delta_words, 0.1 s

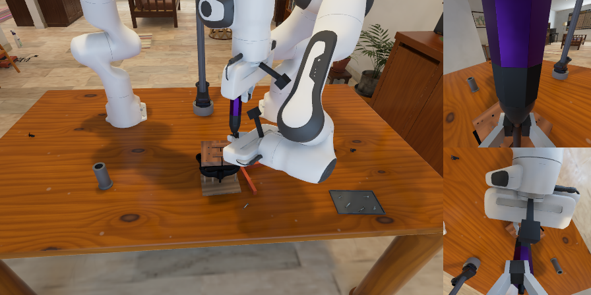R 70 328 625, 0 100 0, -56 0 -83, 0. L 44 460 622, -76 12 64, 65 8 75, 10. Camera 669, 1 63 78, 100 -1 0

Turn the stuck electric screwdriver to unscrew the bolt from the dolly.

R down 1 away 4 tipaway 0 L away 2 tipaway 1 ccw 9 close 10
